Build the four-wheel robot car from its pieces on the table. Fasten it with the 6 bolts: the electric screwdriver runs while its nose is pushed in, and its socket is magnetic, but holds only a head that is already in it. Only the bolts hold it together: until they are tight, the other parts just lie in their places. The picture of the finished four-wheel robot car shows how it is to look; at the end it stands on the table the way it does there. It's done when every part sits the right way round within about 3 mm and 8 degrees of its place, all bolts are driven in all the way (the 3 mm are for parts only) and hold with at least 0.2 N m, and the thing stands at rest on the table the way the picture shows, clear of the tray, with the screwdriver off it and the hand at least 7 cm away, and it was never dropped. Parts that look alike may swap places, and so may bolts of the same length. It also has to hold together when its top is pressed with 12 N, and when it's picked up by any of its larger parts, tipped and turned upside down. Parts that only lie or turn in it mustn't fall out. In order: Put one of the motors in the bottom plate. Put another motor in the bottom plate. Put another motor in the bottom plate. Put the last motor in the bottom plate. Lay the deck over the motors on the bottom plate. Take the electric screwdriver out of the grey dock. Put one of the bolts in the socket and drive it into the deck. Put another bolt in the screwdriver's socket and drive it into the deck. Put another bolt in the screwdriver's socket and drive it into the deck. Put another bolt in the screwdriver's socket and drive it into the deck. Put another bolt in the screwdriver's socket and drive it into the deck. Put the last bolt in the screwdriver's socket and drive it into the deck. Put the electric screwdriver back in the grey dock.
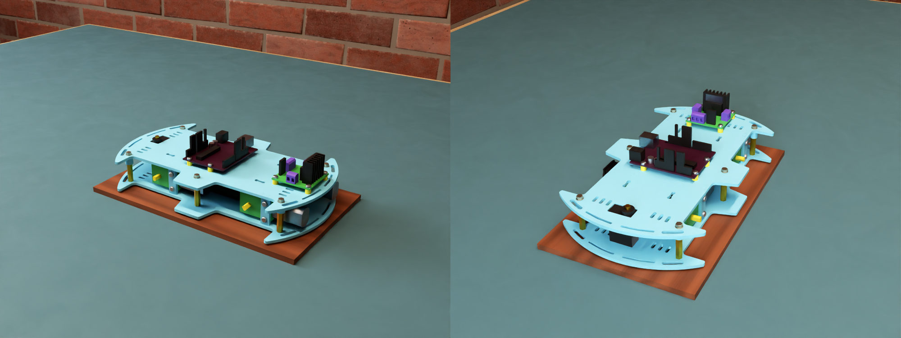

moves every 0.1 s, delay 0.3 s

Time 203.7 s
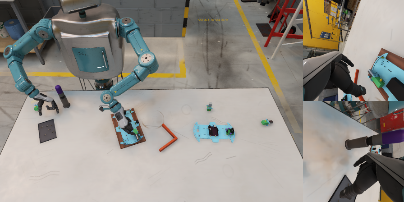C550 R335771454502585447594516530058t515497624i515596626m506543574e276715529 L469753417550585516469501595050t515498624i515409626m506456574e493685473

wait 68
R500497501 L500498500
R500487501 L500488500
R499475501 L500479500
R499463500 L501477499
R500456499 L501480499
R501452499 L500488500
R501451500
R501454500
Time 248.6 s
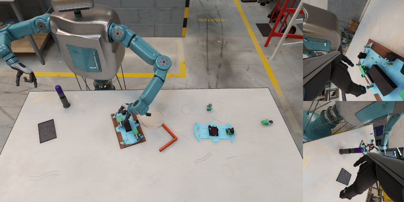C550 R309731476488585449599516505058t515497624i515596626m506543574e262696559 L452763442451584478540499408050t516496624i515409625m506455563e512702488

Lm500500505
Lm500501504
hold
L500500500m500500501
hold
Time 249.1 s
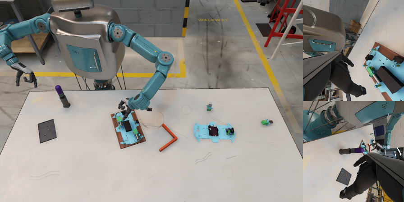C550 R309731476488585449599516505058t515497624i515596626m506543574e262696559 L453753442451584478540500408051t515498624i515409625m506456573e514697489

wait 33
R500498500
R500489500
R500480500
R500477500
R500479500
R500487500
hold
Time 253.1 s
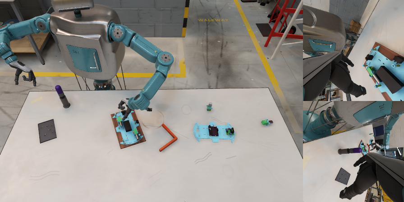C550 R309727476488585449599517505058t515497624i515596626m506543574e262695558 L453753442451584478540500408051t515498624i515409625m506456574e514697489

hold
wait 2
B500501500
B499506501
B498513503
B497520505
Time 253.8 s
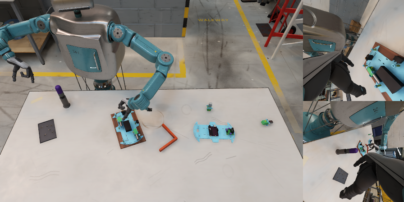C550 R309721476488585449599516505058t515497624i515596626m506543574e262694557 L453753442451584478540500408051t515498624i515409625m506456574e514697489

B497526506
B496532507
B495538508
B494543510
B493548511
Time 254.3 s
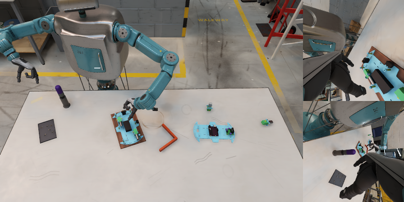C550 R317721474489585449598516506058t515497624i515596626m506543574e270694554 L461753442451584478541500409051t515498624i515409625m506456574e524697490

B492553512
B492558513
B491561514
B491564515
B490567515
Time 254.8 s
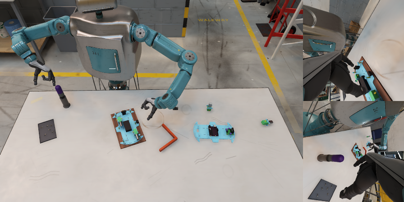C550 R346721469491585448598516510058t515497624i515596626m506543574e295694547 L492753443452584476545500410051t515498624i515409625m506456574e551697493

B490569516
B490570516
B490570516
B489571516
B489571516
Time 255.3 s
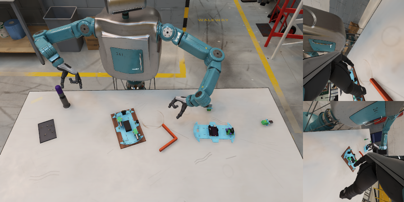C550 R388721464494585448597516516058t515497624i515596626m506543574e332694539 L535753446453584473550500413051t515498624i515409625m506456574e590697499

B490569516
B491567515
B491565515
B491563514
B491559514
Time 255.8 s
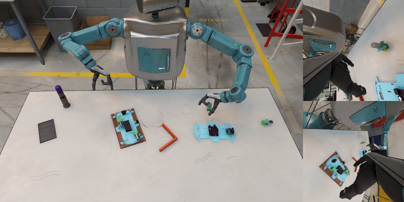C550 R429721461497585448596517521058t515497624i515596626m506543574e372694532 L576753451455584471554500416051t515498624i515409625m506456574e633697508

B492555513
B493551511
B494546510
L500500500 B494540509
B495534508
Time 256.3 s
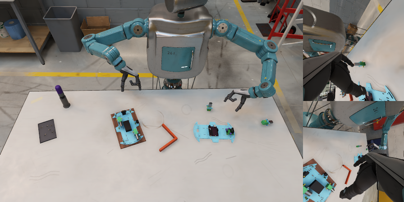C550 R472721460500585447595517527058t515497624i515596626m506543574e407694528 L620753459457584468559500420051t515498624i515409625m506456574e669697518

B496528507
B497522505
B498516503
B499510502
hold
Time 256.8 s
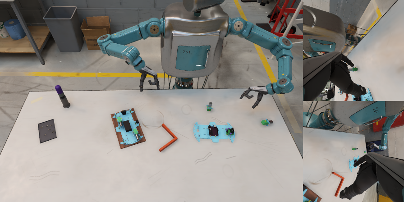C550 R496721461502585447594517530058t515497624i515596626m506543574e430694526 L644753465458584466562500422051t515498624i515409625m506456574e691697526

hold
hold
hold
hold
hold
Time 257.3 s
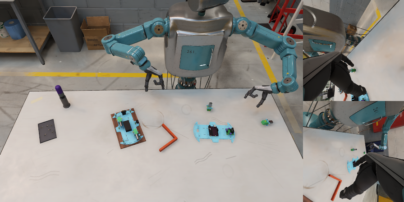C550 R502721461502585447594516531058t515497624i515596626m506543574e435694526 L650753466458584466563500422051t515498624i515409625m506456574e696697527

hold
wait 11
L495498498500499502500t500495500i500505500
L485494494499496507500t500489500i500510500
L476491491498494513500t500488500i500512500
L471488490497493516500t500489500i500510500
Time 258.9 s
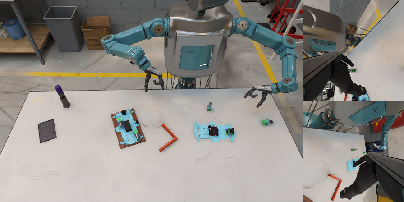C550 R502721461502585447594516531058t515497624i515596626m506543574e435694526 L650753466458584466563500422051t515498624i515409625m506456574e696697527

L470486488497492517500t500497500i500504500
L470486487497491518500t500492499i500509499m500500497
L471485487497491518500t501486498i501514498
L474485486498490517500t501484497i501515497m500500497
L477484486499489517500t500503501i499494501m500500502
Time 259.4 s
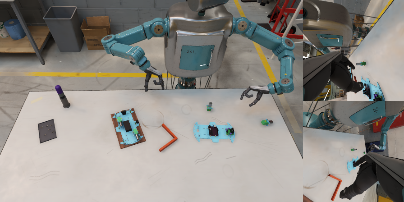C550 R502721461502585447594516531058t515497624i515596626m506543574e435694526 L639748462447574459568509428031t515485624i515422626m506456574e695701527

L480484486500489517500m500500502
L482483486501489516500m500500502
L484484486502489516500i500497500m500500501
L487485485503488516500t500502500m500500501
L490487485504488515500
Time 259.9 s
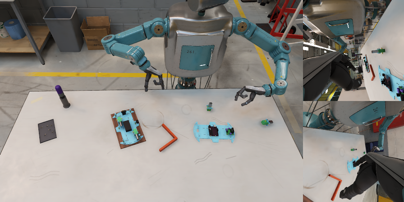C550 R502721461502585447594516531058t515497624i515596626m506543574e435694526 L623738453435552444575532442022t515478624i515427625m506456573e693707528

L492488486504488514500
L494488486505487514500
L496490486506487514500
L497492486507487514500
L499494487508488513500
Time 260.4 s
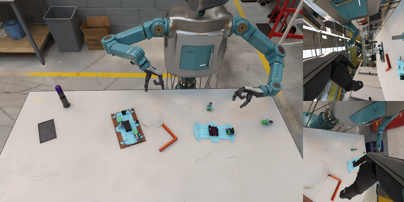C550 R502721461502585447594516531058t515497624i515596626m506543574e435694526 L617731445435538434574553458028t515482625i515424625m506456574e689714530

L501496488509488513500
L503499489509488512500
L505501489510488512500
L506503490511489511500
L506505491512489511500
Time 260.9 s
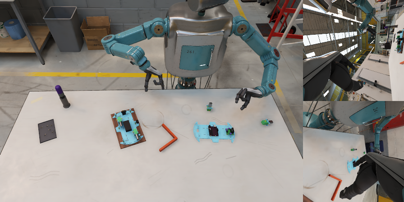C550 R502721461502585447594516531058t515497624i515596626m506543574e435694526 L616726437444532424563576485028t515483625i515424625m506456574e685721533

L507507493512489511500
L507509494513490510500
L507512495514491510500
L505514497515491510500
L505515500515492510500
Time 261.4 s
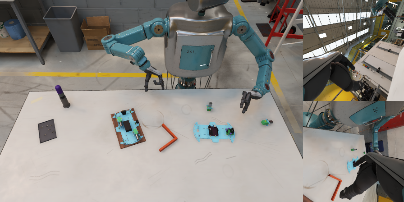C550 R502721461502585447594516531058t515497624i515596626m506543574e435694526 L620728432453537420546588513028t515483625i515424625m506456574e681727537

L505517501515493509500
L504519502516493509500
L502520504516494509500
L501520507516495509500
L501521510517496509500
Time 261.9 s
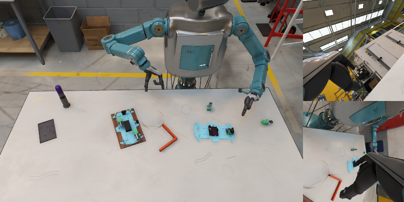C550 R502721461502585447594516531058t515497624i515596626m506543574e435694526 L623735431457549425525587543028t515483625i515424625m506456574e678730542

L500522511517497509500
L498522512517498509500
L496521514517498509500
L496520517517499509500
L495519519517500509500
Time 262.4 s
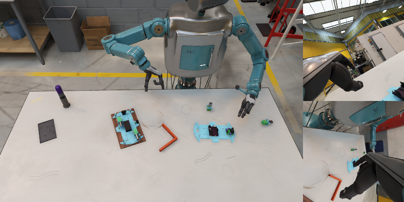C550 R502721461502585447594516531058t515497624i515596626m506543574e435694526 L623747435453563438506573568028t515483625i515424625m506456574e678731546

L493518520517501510500
L491517522517502510500
L489515524517503510500
L488513525516504510500
L487510526516505511500
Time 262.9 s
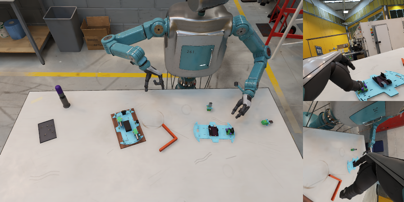C550 R502721461502585447594516531058t515497624i515596626m506543574e435694526 L620758445442569458494548587028t515483625i515424625m506456574e681727549

L486508528516506511500
L484506529515506512500
L485504529514506512500
L486503527513506511500
L490502521510505508500
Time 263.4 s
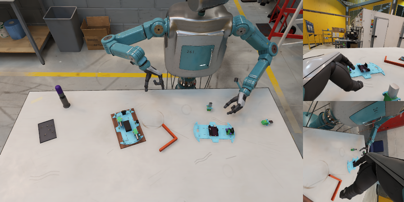C550 R502721461502585447594516531058t515497624i515596626m506543574e435694526 L613764459426565483494519598028t515483625i515424625m506456574e688719547

L495501511
hold
hold
hold
hold
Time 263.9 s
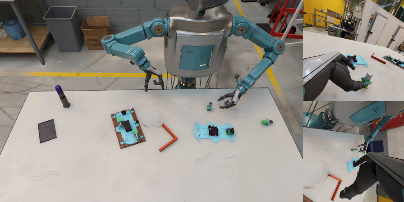C550 R502721461502585447594516531058t515497624i515596626m506543574e435694526 L606765471415553500501500600028t515483625i515424625m506456574e693711542

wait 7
L497501500
L488504500
L479508501501500500500
L474510501501499499500
L475511501501499499500
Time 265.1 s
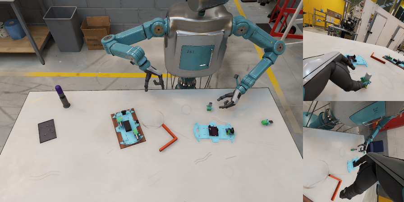C550 R502721461502585447594516531058t515497624i515596626m506543574e435694526 L605766471415553501501500600028t515483625i515424625m506456574e693712542

L480509501
L486506501
L493503501
L498501500
hold
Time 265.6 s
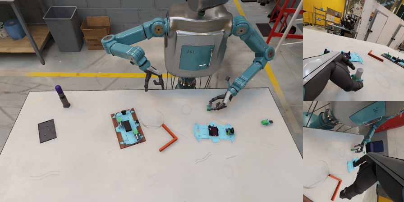C550 R502721461502585447594516531058t515497624i515596626m506543574e435694526 L593770471416554501500499600028t515483625i515424625m506456574e683725545

Lt500496500i500503500
Lt500494500i500505500
Li500505500
Lt500495500i500505500
Lt500495500i500505500
Li500505500
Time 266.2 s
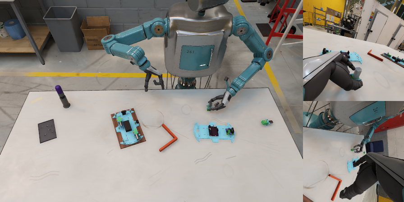C550 R502721461502585447594516531058t515497624i515596626m506543574e435694526 L592771471416554501500499600024t515480625i515426625m506456574e682727545

Lt500495500i500505500
Lt500495500i500505500
Lt500495500i500505500
Lt500495500i500505500
Lt499495500i500505500
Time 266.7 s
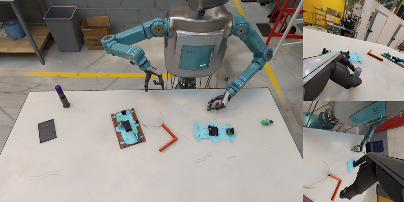C550 R502721461502585447594516531058t515497624i515596626m506543574e435694526 L592771471416554501500499600013t515473625i515434625m506456574e682727545

Lt500495500i501506500
Lt500499499i500502499
Lt501493497i501507497m500500499
Lt501487495i502513495m500500497
Lt502484495i503515495
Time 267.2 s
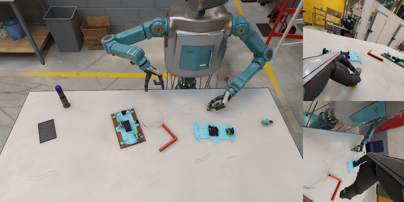C550 R502721461502585447594516531058t515497624i515596626m506543574e435694526 L592771471416554501500499600004t515467625i516440626m506456574e682727545

Lm500500497
Lm500500497
Lm500500497
Lm500500497
L500499500m500500497
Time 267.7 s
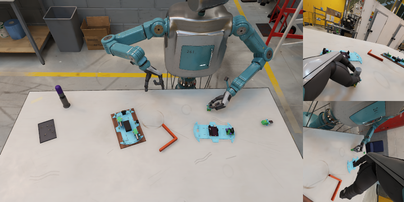C550 R502721461502585447594516531058t515497624i515596626m506543574e435694526 L592771471416554501500499600002t515466624i517441625m506456571e682727545

L500495500m500500497
L500490500m500500497
L501486500m500500497
L501485500i501515494
L500490501m500499498
hold
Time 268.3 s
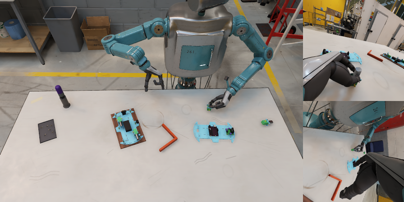C550 R502721461502585447594516531058t515497624i515596626m506543574e435694526 L592770471416554501500499600002t515466624i517441625m506456566e682727546

hold
hold
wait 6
L500499500499502500500t503485495
L499500499494507499500
L499500499489511499500
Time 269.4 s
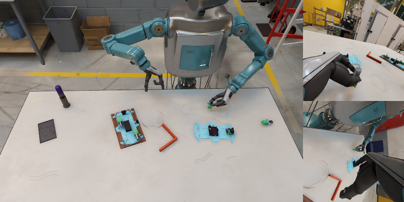C550 R502721461502585447594516531058t515497624i515596626m506543574e435694526 L592765472416554501500499600003t515466624i516441625m507455563e683726546

L500500499487513499500t502485495
L501501499486513499500
L502501499486513499500
L502501499487514499500
L501501500487514498500
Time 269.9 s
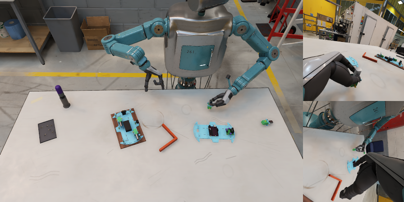C550 R502721461502585447594516531058t515497624i515596626m506543574e435694526 L592765472417556505514512598003t516466624i516441625m507455563e687719537

L500501500487514498500e498488478
L500501501487514499500
L500501500487514499500
L500501500487514498500
L500500500486514498500
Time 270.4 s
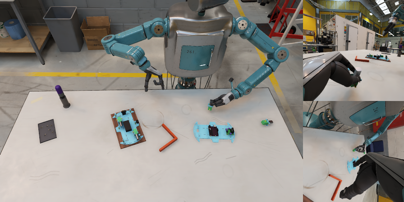C550 R502721461502585447594517531058t515497624i515596626m506543574e435694526 L592766471421560510538535586003t516466624i516441625m507455563e689709521

L500500500486514499500
L499501500487514499500t501485495
L500501500487514498500
L500501500487514498500
L500501500487513499500
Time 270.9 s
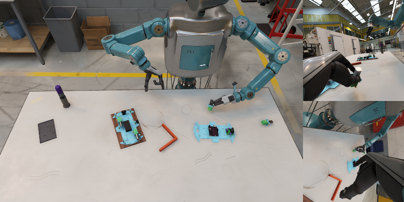C550 R502721461502585447594516531058t515497624i515596626m506543574e435694526 L593766472426566514558552563003t516466624i516441625m507455563e687706513

L500500500487513499500
L500500500486514499500
L500501500486514499500
L500501500487514498500
L501500500487514498500
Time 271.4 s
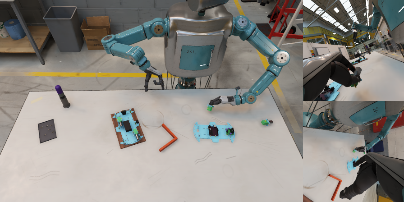C550 R502721461502585447594516531058t515497624i515596626m506543574e435694526 L593767472432571516572562532003t516466624i516441625m507455563e684705506

L500500500487514499500
L500501500486513499500
L500501500486513499500
L501500501487514498500
L501501501487514498500
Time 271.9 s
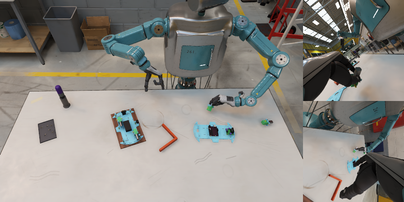C550 R502721461502585447594516531058t515497624i515596626m506543574e435694526 L594768472437577514578563500003t516466624i516441625m507455563e680703501

L500501501487514499500
L500501501487513499500
L500501500486513498500
L500501501486514498500
L500501501487514499500
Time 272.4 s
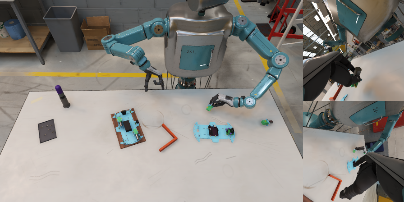C550 R502721461502585447594516531058t515497624i515596626m506543574e435694526 L594769472443582509574556463003t516466624i516441625m507455563e677701496

L500501501487514499500
L500501501486514499500
L500500500486513498500
L501501501487513498500e495490492
L501501501487514499500
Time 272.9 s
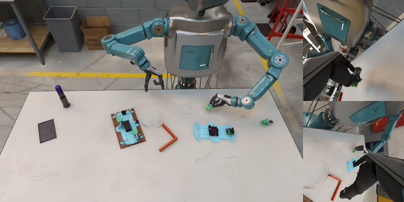C550 R502721461502585447594516531058t515497624i515596626m506543574e435694526 L594770473447585502562541433003t516466624i516441625m507455563e674698492

L501501501487514499500
L501502501487514498500
L501504500486513498500
L500508500487513499500
L500511500489511499500
